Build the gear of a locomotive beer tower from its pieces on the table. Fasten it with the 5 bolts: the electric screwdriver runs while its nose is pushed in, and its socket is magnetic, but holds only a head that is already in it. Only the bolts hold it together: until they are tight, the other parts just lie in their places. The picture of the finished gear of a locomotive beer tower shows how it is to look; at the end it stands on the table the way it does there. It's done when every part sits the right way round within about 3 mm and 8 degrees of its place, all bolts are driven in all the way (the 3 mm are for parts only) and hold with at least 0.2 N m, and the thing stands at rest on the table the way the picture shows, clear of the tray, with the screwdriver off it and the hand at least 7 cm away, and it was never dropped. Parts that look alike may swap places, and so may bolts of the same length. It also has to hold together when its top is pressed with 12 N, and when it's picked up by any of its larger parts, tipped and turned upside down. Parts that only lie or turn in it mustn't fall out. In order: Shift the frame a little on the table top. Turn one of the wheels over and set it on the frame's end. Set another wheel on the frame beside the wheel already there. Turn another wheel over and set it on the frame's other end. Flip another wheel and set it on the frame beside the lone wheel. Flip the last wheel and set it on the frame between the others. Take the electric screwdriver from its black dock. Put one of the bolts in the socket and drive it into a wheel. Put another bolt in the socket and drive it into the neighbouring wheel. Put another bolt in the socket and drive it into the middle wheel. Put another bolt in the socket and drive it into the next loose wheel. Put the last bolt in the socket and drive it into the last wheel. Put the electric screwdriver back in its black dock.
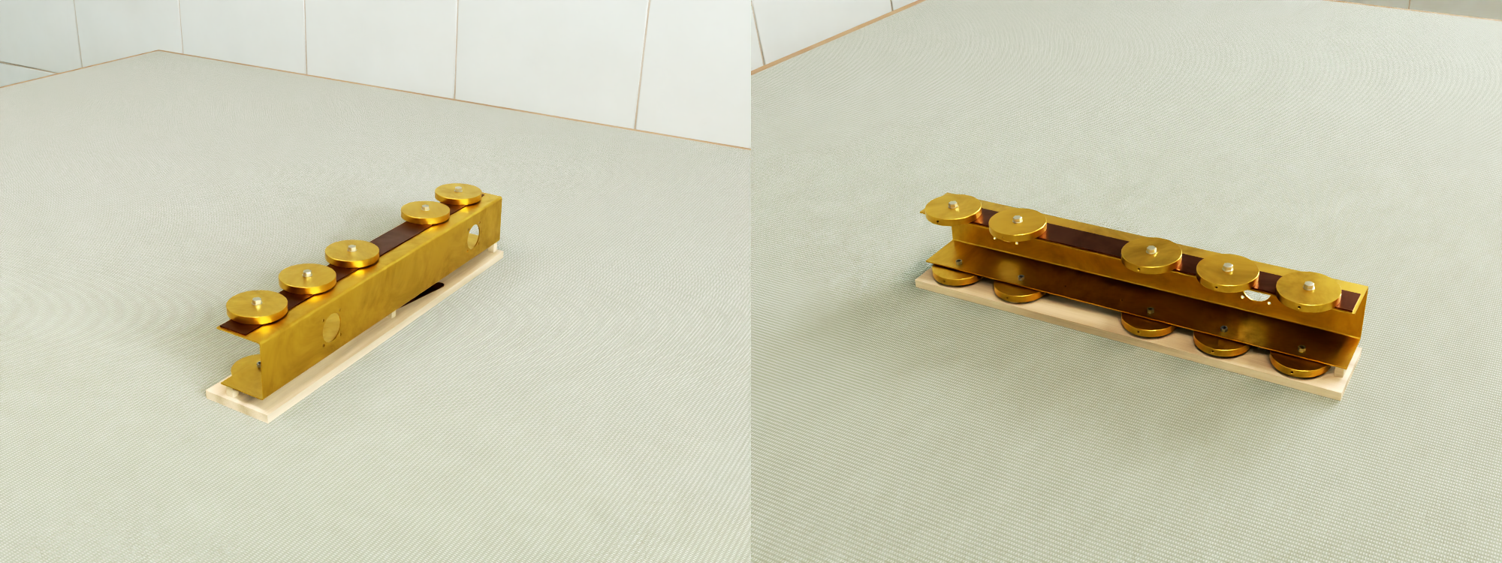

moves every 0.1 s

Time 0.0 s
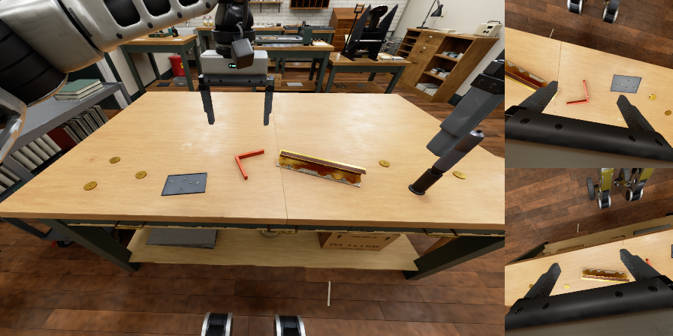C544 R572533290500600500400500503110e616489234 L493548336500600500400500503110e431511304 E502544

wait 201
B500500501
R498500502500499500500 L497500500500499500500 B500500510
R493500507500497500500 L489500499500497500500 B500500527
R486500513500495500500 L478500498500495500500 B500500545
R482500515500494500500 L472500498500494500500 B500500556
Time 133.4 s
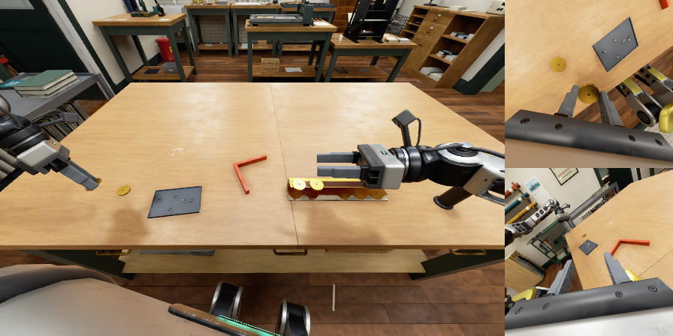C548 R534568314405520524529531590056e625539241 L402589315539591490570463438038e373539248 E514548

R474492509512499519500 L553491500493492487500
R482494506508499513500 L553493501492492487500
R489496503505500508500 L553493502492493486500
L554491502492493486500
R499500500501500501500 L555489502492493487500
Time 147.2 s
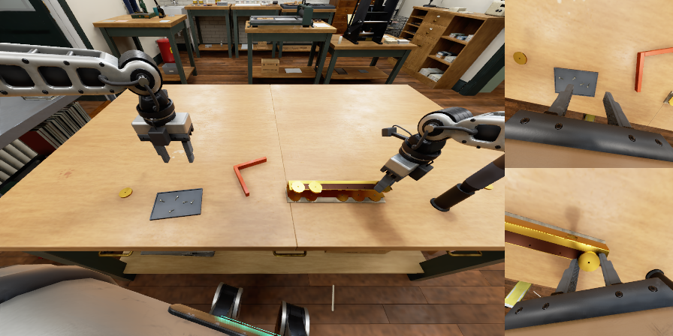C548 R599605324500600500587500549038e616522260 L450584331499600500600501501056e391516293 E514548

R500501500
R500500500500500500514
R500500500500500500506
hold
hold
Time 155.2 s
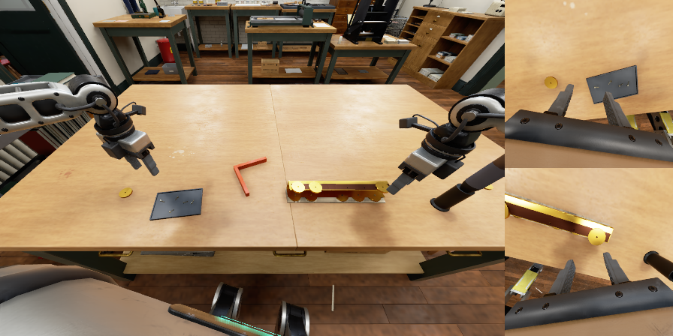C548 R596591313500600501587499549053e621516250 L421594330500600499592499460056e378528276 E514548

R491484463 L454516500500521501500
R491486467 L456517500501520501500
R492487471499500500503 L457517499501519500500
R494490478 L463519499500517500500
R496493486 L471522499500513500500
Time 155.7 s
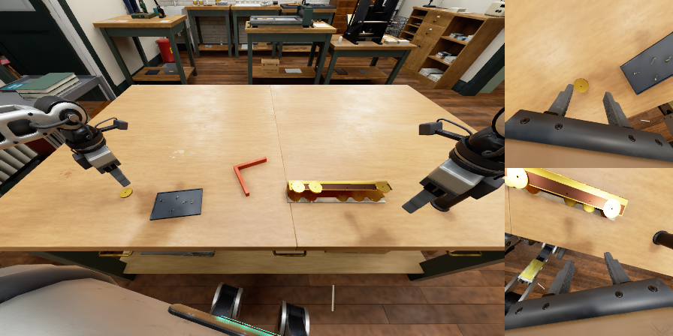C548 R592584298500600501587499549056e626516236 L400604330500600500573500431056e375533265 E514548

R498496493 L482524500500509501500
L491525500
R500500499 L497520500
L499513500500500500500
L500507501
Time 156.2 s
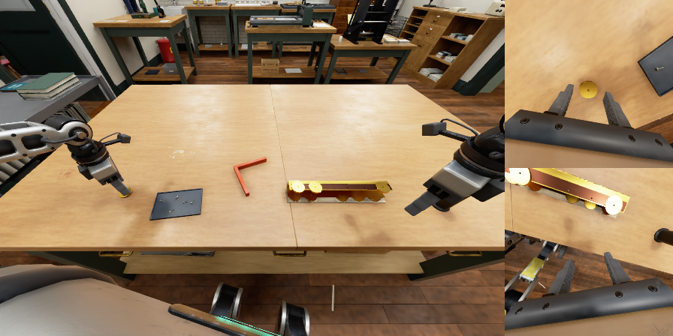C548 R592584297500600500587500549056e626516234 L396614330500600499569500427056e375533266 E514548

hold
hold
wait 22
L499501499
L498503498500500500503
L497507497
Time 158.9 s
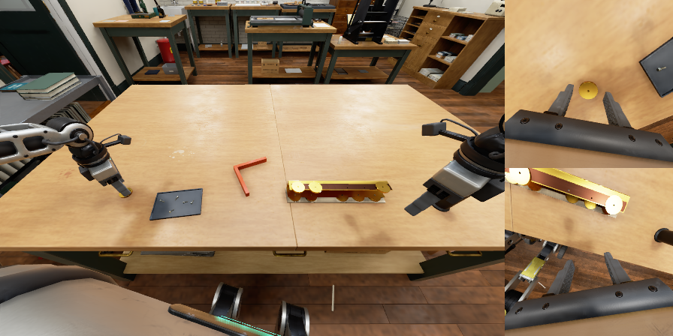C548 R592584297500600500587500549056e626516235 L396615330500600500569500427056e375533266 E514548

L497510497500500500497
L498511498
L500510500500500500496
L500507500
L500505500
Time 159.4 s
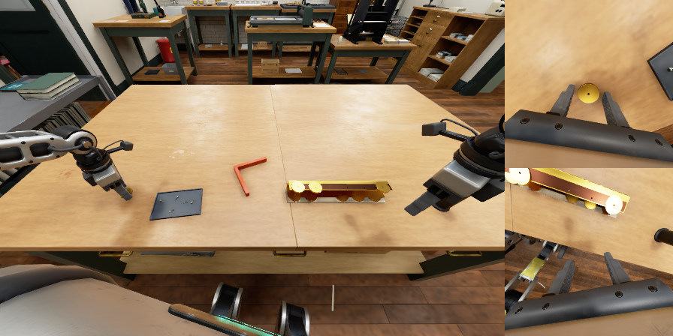C548 R592584297500600500587500549056e626516234 L395620329500600499569500427052e375533267 E514548

hold
hold
L500501500
L500501500500500500460
L500501500500500500460
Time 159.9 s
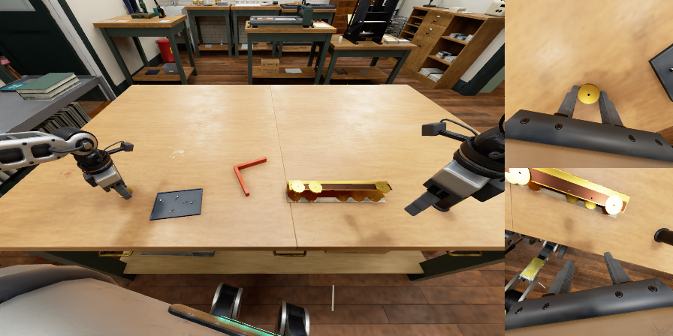C548 R592584297500600500587500549056e626516235 L395620329499600500569500427038e375533268 E514548

L500501500500500500462
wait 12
R497500501500500502500 L500498500
R492499502501501505500 L500494500
R485497504502504510500 L500485501
R475496507503506516500 L500474501
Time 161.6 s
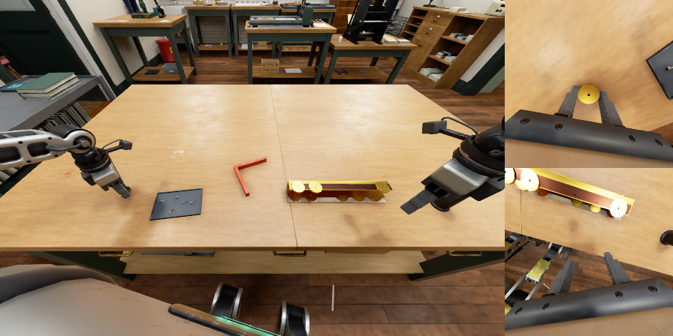C548 R588583298493600502588506547056e626516234 L395617329499600500569500427038e375533266 E514548

R466496510504507522500 L502467500500501499500
R460495511505508527500 L505463499499502498500
R456492513504509530500e502509497 L513464499499503496500
R455490514503508531500 L522470498498506493500
R455490514502508531500 L532479497498509489500
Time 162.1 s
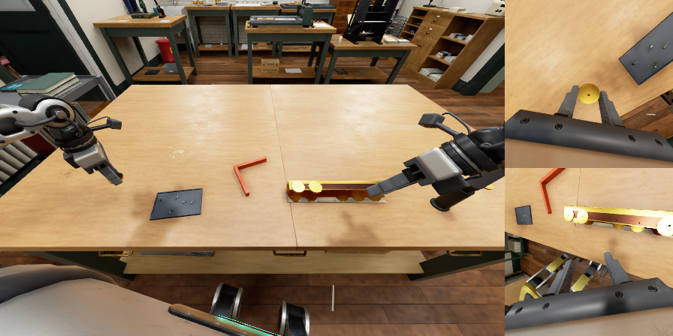C548 R567580304448585512582545536056e627521234 L400599329506600499565495424038e374534262 E514548

R455490513502508532500 L542485496498512485500
R455489513501507532500 L550488495498514482500
R456488513500506532500 L553490495499514481500
R457488513500505532500 L553491495500514481500
R458487513500504533500 L553490495501513481500
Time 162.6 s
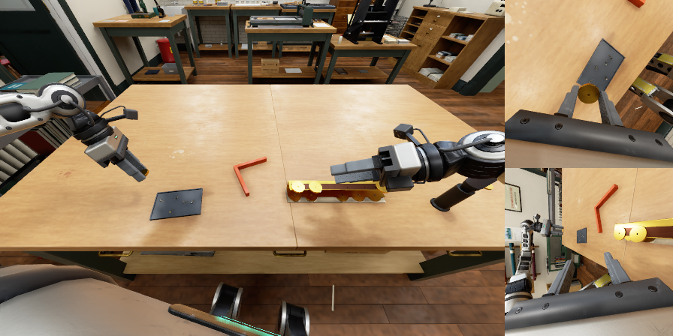C548 R544574311412543521548583528056e627532239 L426593326535593491540477411038e375532266 E514548

R461487512499503531500e492533518 L553490495502513481500
R467489511499503527500 L554490496502513480500
R474491508499502521500 L553490495503512480500
R483495506499501514500 L551489494504511480500
R491497503500500508500 L550488494505511480500
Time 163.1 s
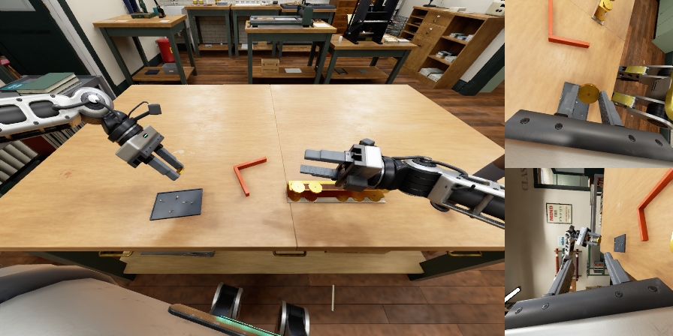C548 R528569316403503524509596525056e622548246 L454587323562577484509472404038e378531275 E514548

R497499501 L550487496506510480500
L550487497507509479500
L551488496507508479500
L551488497507508479500e515502525
L552487497508507479500
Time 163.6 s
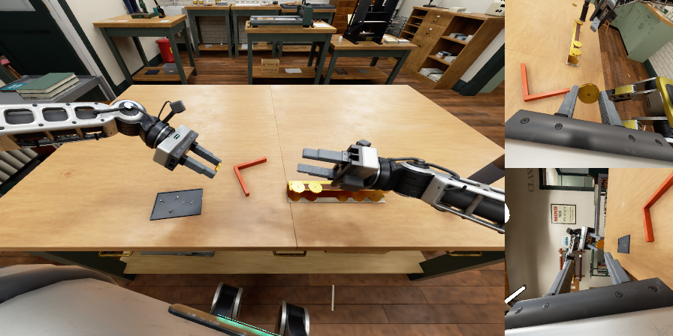C548 R527569316403500524507597525056e621549247 L481581321583551478483485402038e384532286 E514548

L551487497509506479500
L551487497509505479500e520516525
L550486497509504479500
L549486497509503479500
L545486497509502480500
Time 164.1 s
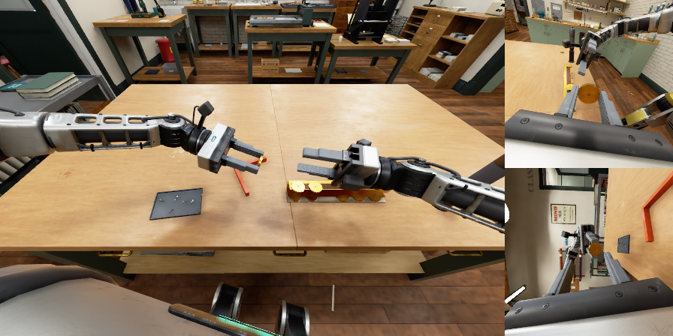C548 R527568316403500524507596525056e621549247 L508572318595520475473510404038e395540299 E514548

L540489497508501482500
L531493497507500485500
L521496498505500490500e514517506
L511497499502499495500
hold
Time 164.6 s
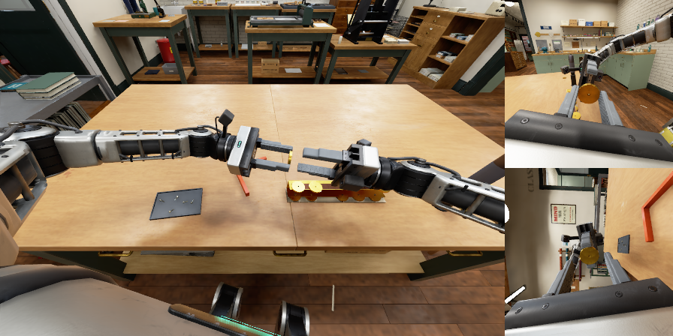C548 R527568316403500524507597525056e621549247 L522568317597500475476526406038e404551304 E514548

L500500499500500499500
hold
hold
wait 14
R499500500
R497501500500500500503
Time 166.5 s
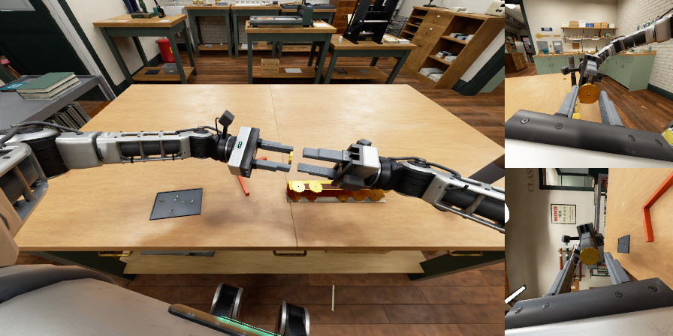C548 R527568316403500524507596525056e621549247 L522568317597500475476526406038e404552304 E514548

R494501501
R492501502500500500496
R490501503
R490501503
R493500502
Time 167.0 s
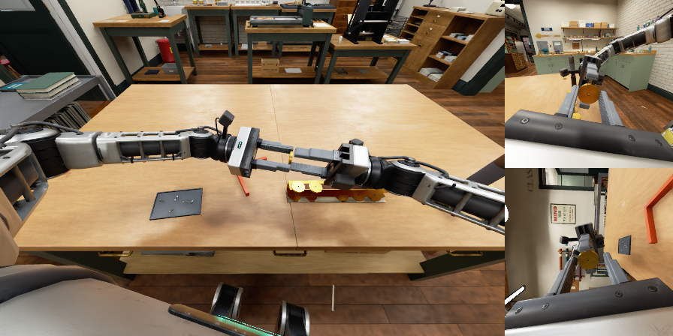C548 R523569317403500524507596525053e620550250 L522568317597500475476526406038e404552304 E514548

R496500501
R497500500
R499500500500500500503
hold
R500500500500500500460
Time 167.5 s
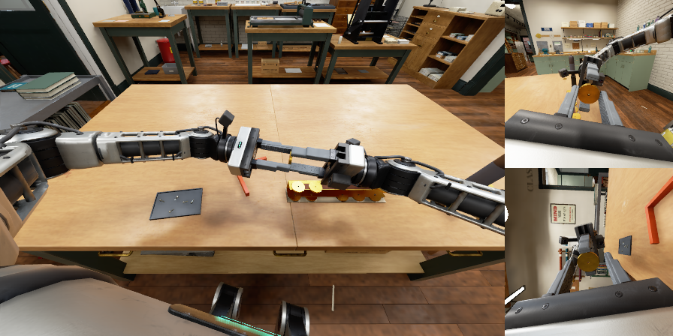C548 R521569318403500524507596525056e619550250 L522568317597500475476526406038e404552304 E514548

R500500500500500500460
R500500500500500500460
R500501500500500500490
R500501500500500500490
R500501500500500500490
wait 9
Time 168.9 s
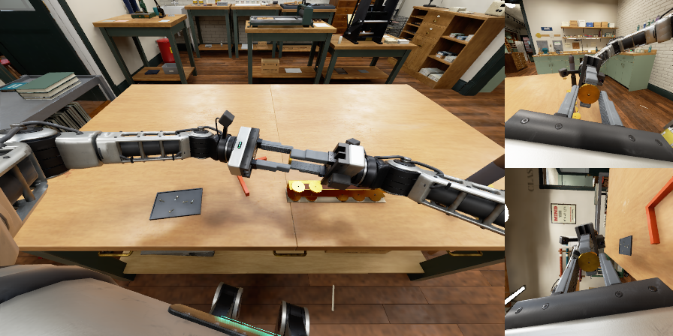C548 R521569318403500524506596526038e619551250 L522568317597500475476526406038e404552304 E514548

L501499500500500500518
hold
R500500500 L500500500
hold
hold
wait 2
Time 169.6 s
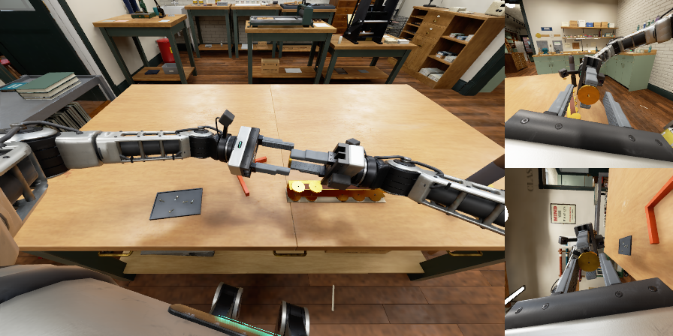C548 R521569318403500524507596525038e619551250 L522568317597500475476526406056e404552304 E514548

hold
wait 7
R501500500 L498500501
L493500502
R503501499 L485501504
R504501499 L475501506500500501500
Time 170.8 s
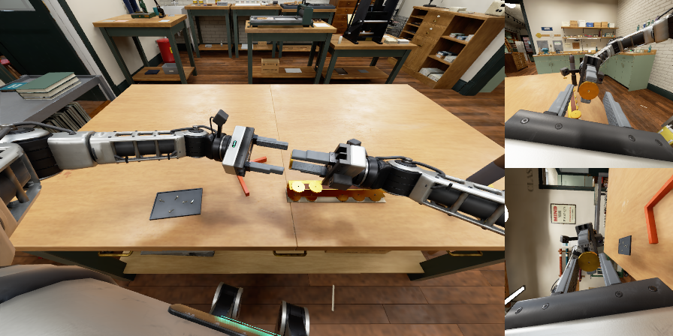C548 R522569317403500524507597525038e620551250 L518569318597500475476526406056e402551302 E514548

R506501499501500499500 L467502508501500505500
R509502499502500496500 L461504509503500511500
R515505500504500491500 L460507508505501517500
R521509501506499484500 L461510507506501524500
R527513502509497478500e507469497 L462512506507500529500e485465489
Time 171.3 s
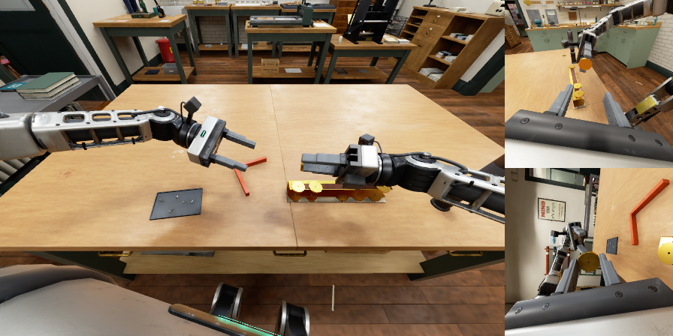C548 R530572317404515524523592533038e622545247 L497572322592531476468524408056e391539295 E514548

R531516503511495473500 L461513506508500531500
R534517503512494471500 L459513506508500531500
R537518504512492470500 L458514508507500532500
R539517504511490470500 L458514509507500533500
R539517504510488470500 L458514509508500533500
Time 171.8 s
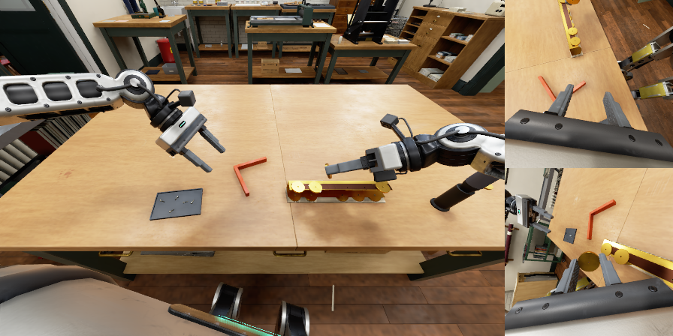C548 R550581319421559519558560556038e624530247 L475580327559579485457515411056e387527290 E514548

R539516504509487470500 L457512509508501532500e503485503
R540515504507486471500 L457510509508501532500
R540515504506484471500 L460509508507500531500
R540517503504483471500 L465507506506500527500
R539515503503482472500 L472504505505501521500
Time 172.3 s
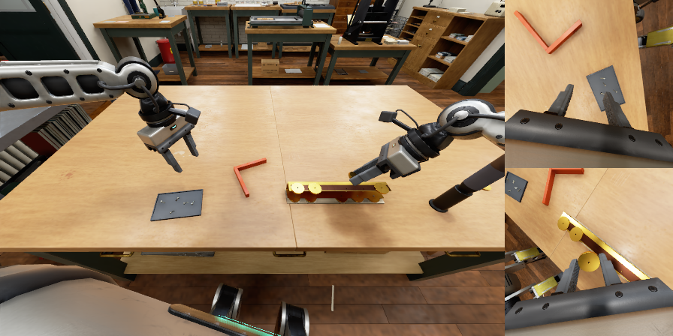C548 R571591321458590510560519578038e621522251 L454585331511599497452503412056e389523292 E514548

R539513502501481473500 L482502503504501515500e506493504
R539513502499481474500e488488515 L490501501502500509500
R536514502498483477500
R527513502498486482500
R518516501498490487500e496507510
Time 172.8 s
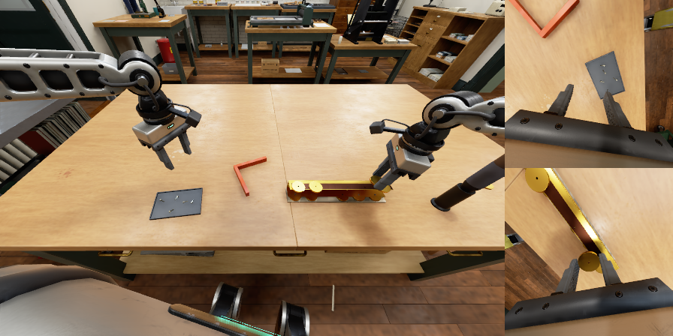C548 R589597322496600501537501593038e616516258 L450584332500600500452500412056e390519293 E514548

R510514501499494493500
R503511501500498497500
R500507500
hold
hold
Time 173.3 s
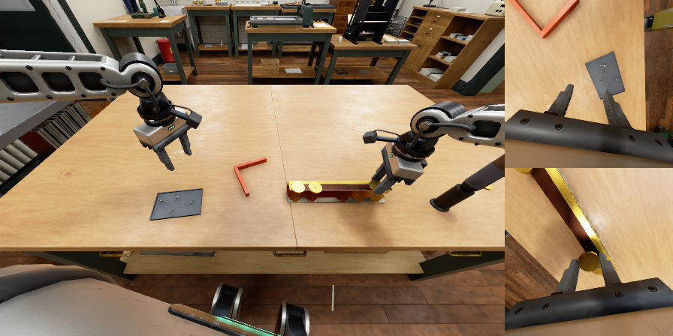C548 R591602322500600500534499594038e616519260 L450585332500600500452500413056e390519293 E514548

hold
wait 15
R499500501
R497501501
R494502502
R490504504
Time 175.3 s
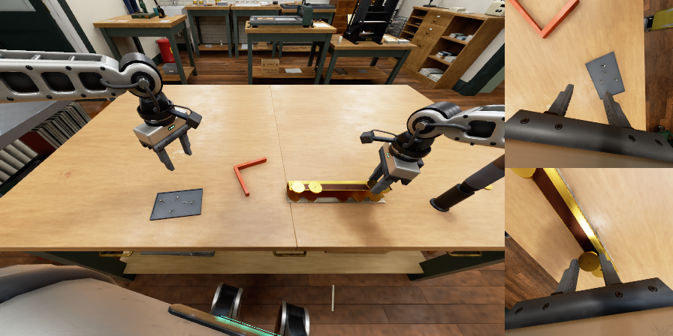C548 R589602323500600500534500594038e615519261 L450585332500600500452500413056e390519293 E514548

R489506504
R491506503500501500500
R494506502
R497506501
R499505500
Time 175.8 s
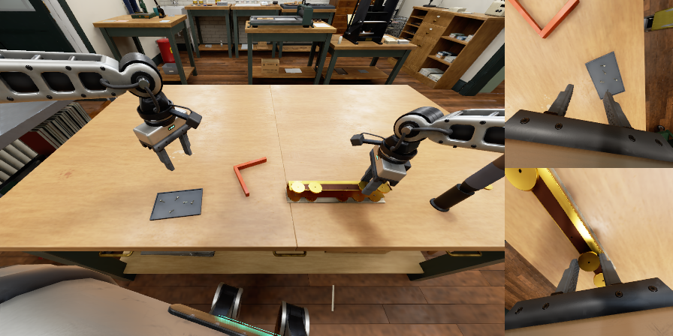C548 R585606324500600500535500594038e613521264 L450585332500600500452500413056e390519293 E514548

R501503499
R501502499
hold
R500501500500500500514
R500501500500500500506
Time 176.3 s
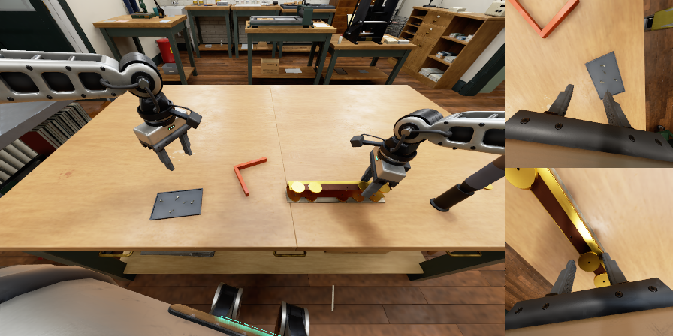C548 R585606324500600500535500594052e613521264 L450585332500600500452500413056e390519293 E514548

hold
hold
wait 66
R500497500
R500493500
R500486500
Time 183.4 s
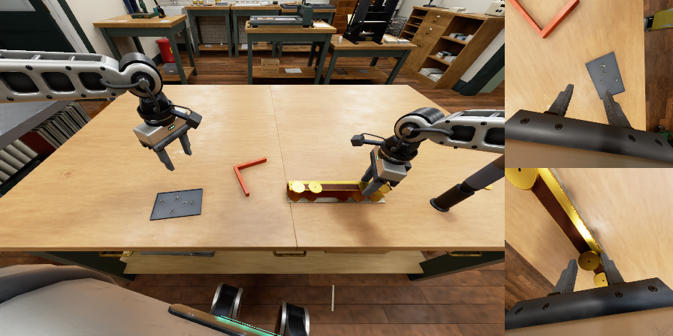C548 R585605324500600501535499594044e613521264 L450585332500600500452500413056e390519293 E514548

R500479501
R499470500
R499464499
R500459498
R500457498
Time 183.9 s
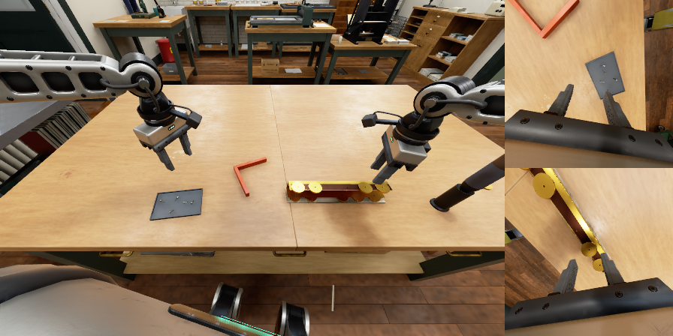C548 R585588324500600501535499594044e615514260 L450585332500600500452500413056e390519293 E514548

R499456499
R498456500e495481495
R499455501
R500455500
R501459500
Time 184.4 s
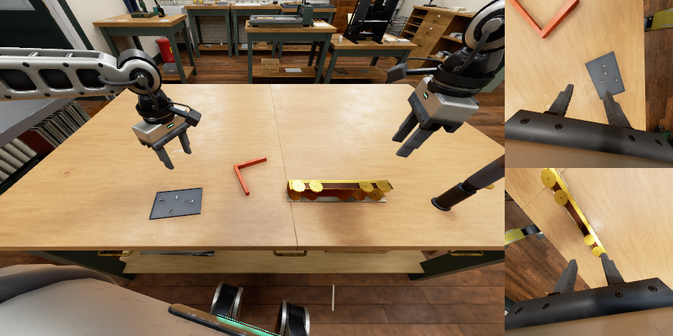C548 R585563324500600501535499594044e613504257 L450583332500600500452500413056e390518293 E514548

R502467500
R501476501
R500485501
R500493500
hold
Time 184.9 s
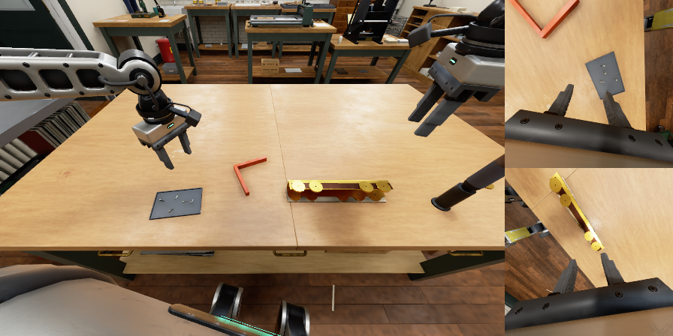C548 R585552324500600501535500594044e612500256 L450583332500600500452500413056e390518293 E514548

hold
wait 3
B500500502
R498500502500499500500 L498500499 B500500506
R495500504 L495500498500499500500 B500500512
R492500506500498500500 L491500497500498500500 B500500518
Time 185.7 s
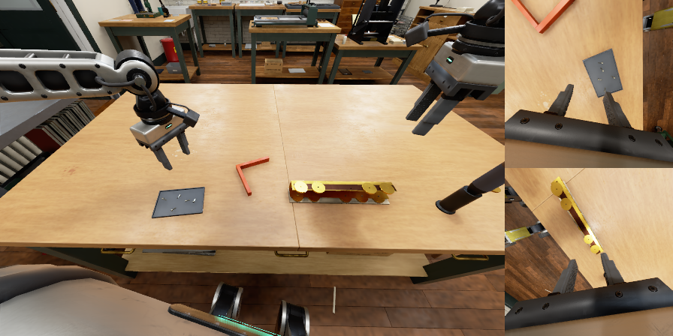C548 R584552325500600501534500594044e611500256 L449583331500600500452500412056e390519293 E514548

R490500508500497500500 L490500496500497500500 B500500524
R490500508500497500500 L490501495500497500500 B500500530
R490500508500497500500 L489501494500498500500 B500500536
R489500508500497500500 L489500494500498500500 B500500542
R489500508e491496509 L490500495500497500500 B500500547
